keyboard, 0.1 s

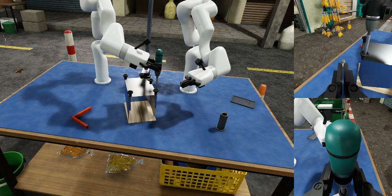R 56 366 887, 93 34 -15, -16 0 -99, 34. L 211 454 877, -87 17 -46, -47 0 88, 2. Camera 705, 2 53 85, 100 -4 0

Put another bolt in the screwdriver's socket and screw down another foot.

R> d1 r5 x10 L> x1
